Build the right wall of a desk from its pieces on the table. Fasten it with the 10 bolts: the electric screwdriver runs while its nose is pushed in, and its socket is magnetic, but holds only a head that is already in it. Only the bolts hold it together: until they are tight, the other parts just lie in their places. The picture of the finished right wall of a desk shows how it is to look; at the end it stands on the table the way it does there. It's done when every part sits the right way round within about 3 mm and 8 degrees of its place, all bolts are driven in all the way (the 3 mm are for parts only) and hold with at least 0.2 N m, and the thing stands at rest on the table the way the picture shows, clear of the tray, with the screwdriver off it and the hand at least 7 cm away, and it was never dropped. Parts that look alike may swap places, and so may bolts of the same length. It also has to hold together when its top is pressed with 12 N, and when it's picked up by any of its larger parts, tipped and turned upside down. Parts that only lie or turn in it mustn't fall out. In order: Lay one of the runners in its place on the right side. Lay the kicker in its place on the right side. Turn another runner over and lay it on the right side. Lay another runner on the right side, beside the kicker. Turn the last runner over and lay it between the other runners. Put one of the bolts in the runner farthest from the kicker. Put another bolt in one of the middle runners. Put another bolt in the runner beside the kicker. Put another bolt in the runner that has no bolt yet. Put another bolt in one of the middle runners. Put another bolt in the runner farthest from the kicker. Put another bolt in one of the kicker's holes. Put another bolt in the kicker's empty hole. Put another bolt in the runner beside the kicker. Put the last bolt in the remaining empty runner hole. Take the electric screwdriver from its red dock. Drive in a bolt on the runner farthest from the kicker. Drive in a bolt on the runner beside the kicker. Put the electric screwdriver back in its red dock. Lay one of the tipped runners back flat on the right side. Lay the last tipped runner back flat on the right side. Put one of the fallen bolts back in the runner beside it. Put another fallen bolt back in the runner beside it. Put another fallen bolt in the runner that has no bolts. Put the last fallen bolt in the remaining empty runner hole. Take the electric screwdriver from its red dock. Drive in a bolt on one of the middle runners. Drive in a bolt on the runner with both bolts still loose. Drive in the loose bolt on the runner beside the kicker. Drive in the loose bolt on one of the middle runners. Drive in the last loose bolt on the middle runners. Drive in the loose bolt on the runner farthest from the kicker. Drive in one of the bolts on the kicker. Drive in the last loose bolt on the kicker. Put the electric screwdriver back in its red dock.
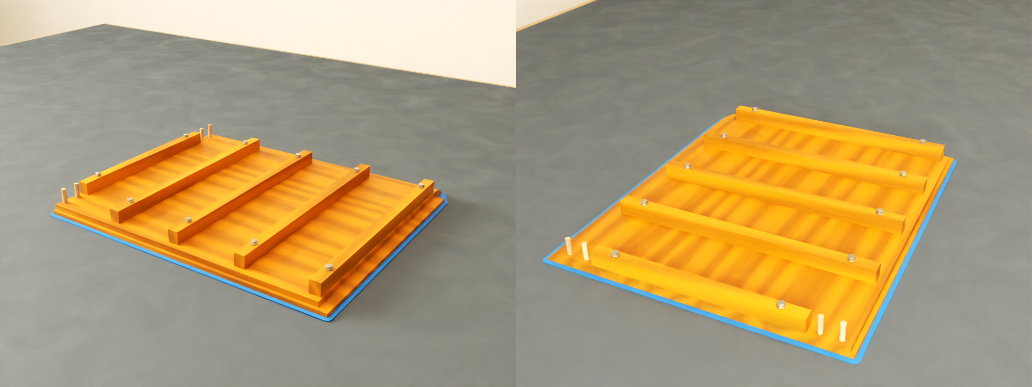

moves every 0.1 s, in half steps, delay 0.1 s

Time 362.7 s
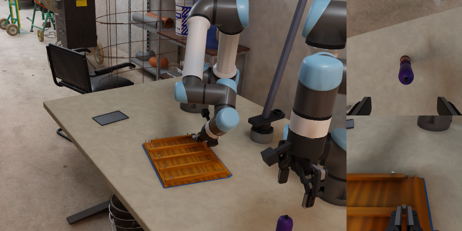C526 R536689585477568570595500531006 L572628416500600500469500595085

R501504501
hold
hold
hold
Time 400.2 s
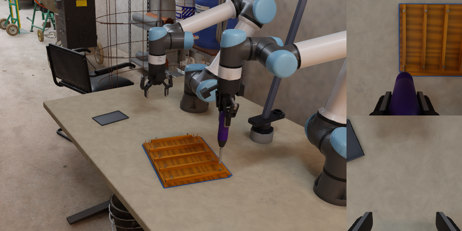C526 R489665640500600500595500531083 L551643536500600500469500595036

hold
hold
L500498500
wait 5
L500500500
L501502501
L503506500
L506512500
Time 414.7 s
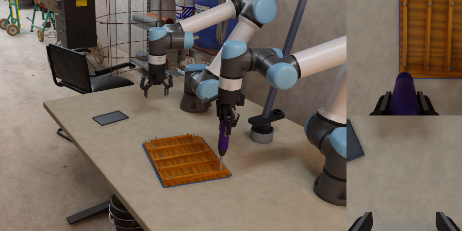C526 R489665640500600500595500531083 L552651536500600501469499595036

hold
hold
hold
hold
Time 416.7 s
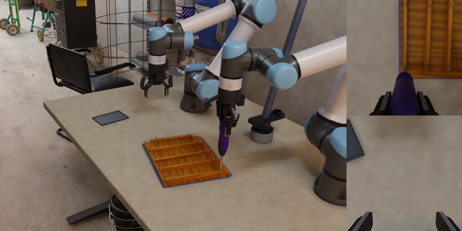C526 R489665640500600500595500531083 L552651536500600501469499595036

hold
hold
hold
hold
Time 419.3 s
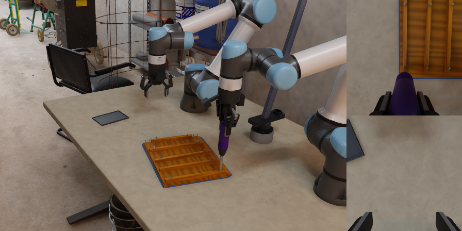C526 R489665640500600500595500531083 L552651536500600501469499595036

hold
hold
hold
hold
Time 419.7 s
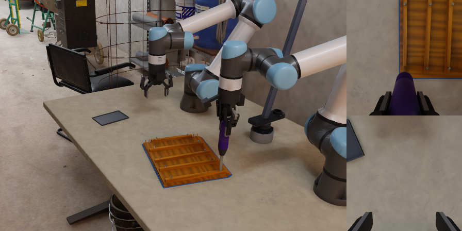C526 R489665640500600500595500531083 L552651536500600501469499595036

hold
hold
hold
hold
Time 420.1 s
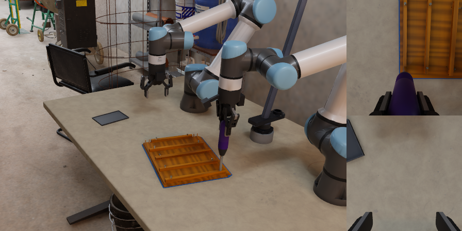C526 R489665640500600500595500531083 L552651536500600501469499595036

hold
hold
hold
hold
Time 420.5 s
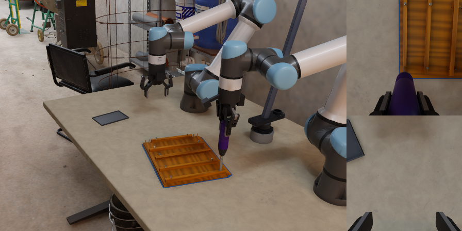C526 R489665640500600500595500531083 L552651536500600501469499595036

hold
hold
hold
hold
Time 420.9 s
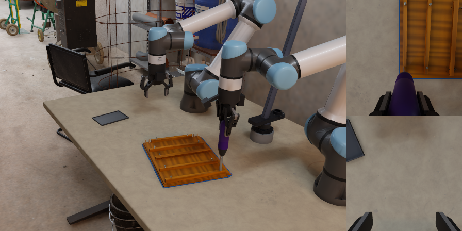C526 R489665640500600500595500531083 L552651536500600501469499595036

hold
hold
hold
hold
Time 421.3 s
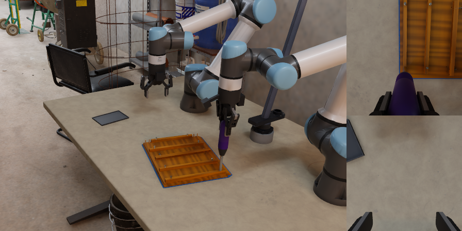C526 R489665640500600500595500531083 L552651536500600501469499595036

hold
hold
hold
hold
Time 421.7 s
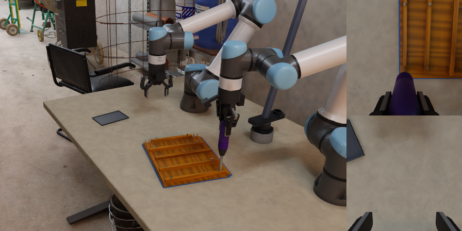C526 R489665640500600500595500531083 L552651536500600501469499595036

hold
hold
hold
hold
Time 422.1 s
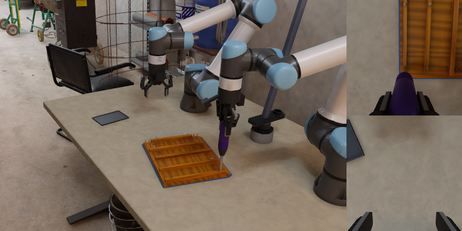C526 R489665640500600500595500531083 L552651536500600501469499595036

hold
hold
hold
hold
hold
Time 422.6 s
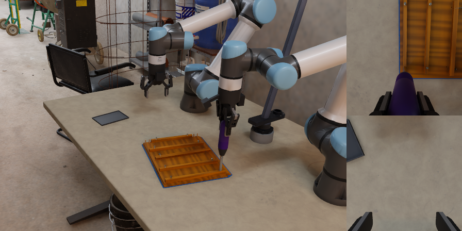C526 R489665640500600500595500531083 L552651536500600501469499595036

hold
hold
hold
hold
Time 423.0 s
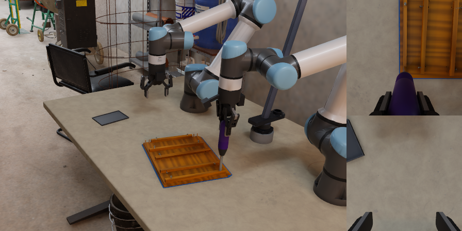C526 R489665640500600500595500531083 L552651536500600501469499595036

hold
hold
hold
hold
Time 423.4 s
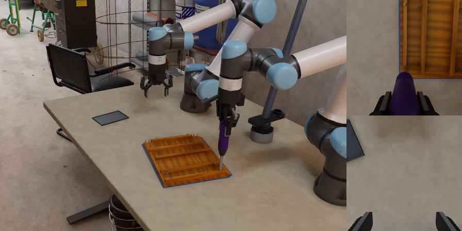C526 R489665640500600500595500531083 L552651536500600501469499595036

hold
hold
hold
hold
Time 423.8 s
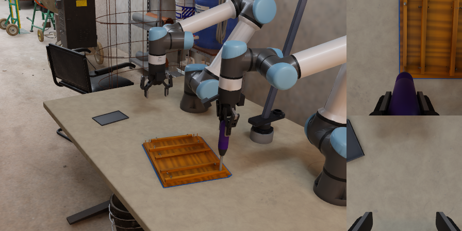C526 R489665640500600500595500531083 L552651536500600501469499595036

hold
hold
hold
hold
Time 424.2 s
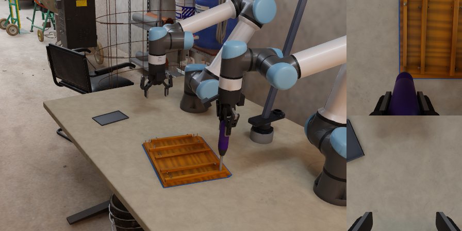C526 R489665640500600500595500531083 L552651536500600501469499595036

hold
hold
hold
hold
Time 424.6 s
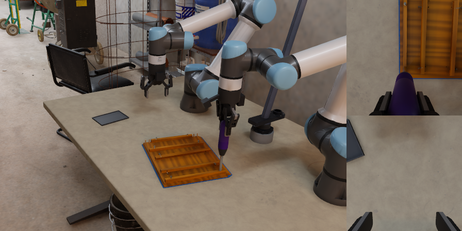C526 R489665640500600500595500531083 L552651536500600501469499595036

hold
hold
hold
hold
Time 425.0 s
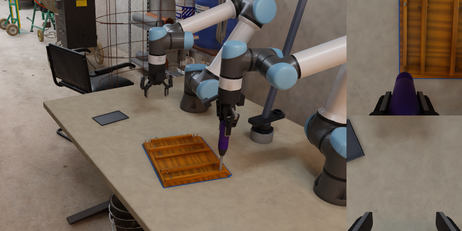C526 R489665640500600500595500531083 L552651536500600501469499595036

hold
hold
hold
hold
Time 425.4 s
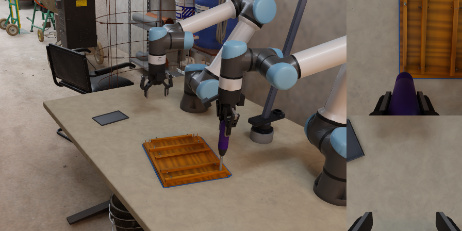C526 R489665640500600500595500531083 L552651536500600501469499595036

hold
hold
hold
hold
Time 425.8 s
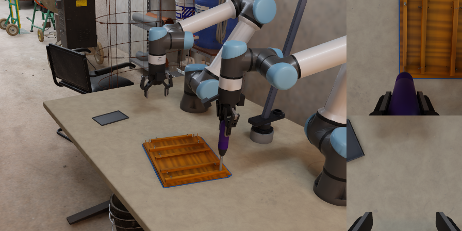C526 R489665640500600500595500531083 L552651536500600501469499595036

hold
hold
hold
hold
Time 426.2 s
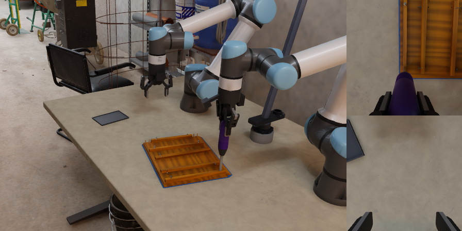C526 R489665640500600500595500531083 L552651536500600501469499595036

hold
hold
hold
hold
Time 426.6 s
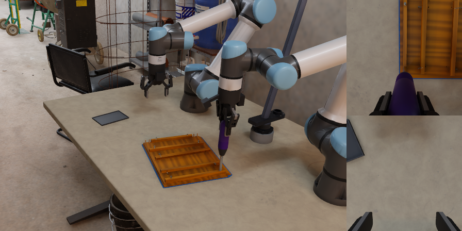C526 R489665640500600500595500531083 L552651536500600501469499595036

hold
hold
hold
hold
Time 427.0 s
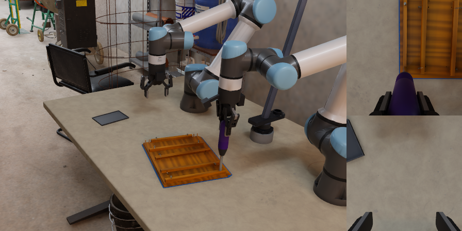C526 R489665640500600500595500531083 L552651536500600501469499595036

hold
hold
hold
hold
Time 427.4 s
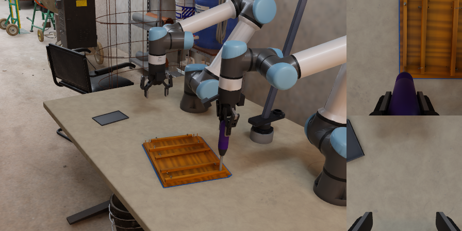C526 R489665640500600500595500531083 L552651536500600501469499595036

hold
hold
hold
hold
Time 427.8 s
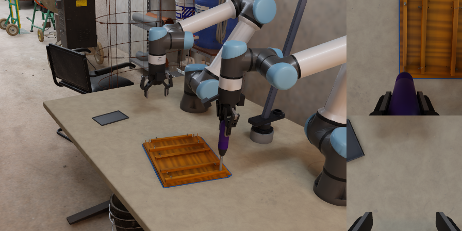C526 R489665640500600500595500531083 L552651536500600501469499595036

hold
hold
hold
hold
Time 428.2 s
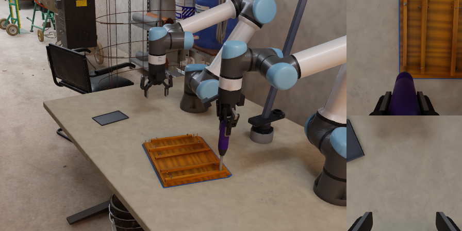C526 R489665640500600500595500531083 L552651536500600501469499595036

hold
hold
hold
hold
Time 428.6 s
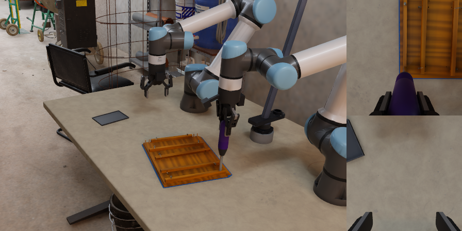C526 R489665640500600500595500531083 L552651536500600501469499595036

hold
hold
hold
hold
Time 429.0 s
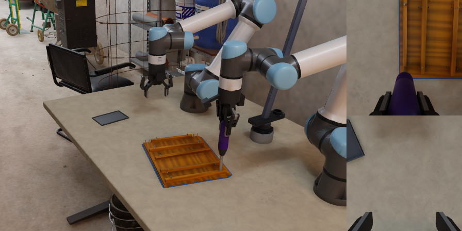C526 R489665640500600500595500531083 L552651536500600501469499595036

hold
hold
hold
hold
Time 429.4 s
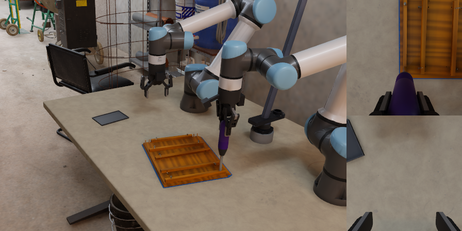C526 R489665640500600500595500531083 L552651536500600501469499595036

hold
hold
hold
hold
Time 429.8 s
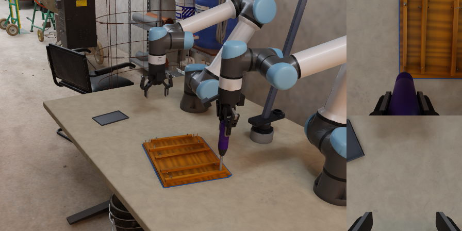C526 R489665640500600500595500531083 L552651536500600501469499595036

hold
hold
hold
hold
